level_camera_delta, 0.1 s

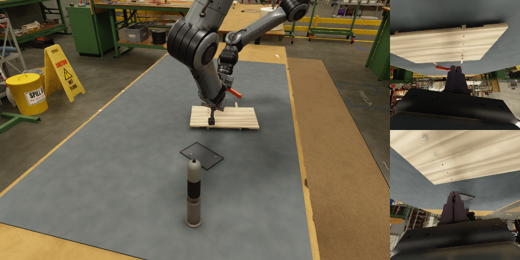R 95 507 1029, -29 75 -59, 95 17 -25, 6. L 87 529 1013, 8 64 77, -95 -17 24, 2. Base. Camera 626, 0 54 84, 100 -1 0

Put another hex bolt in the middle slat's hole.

R500500500500500500494 L500500500500500500514
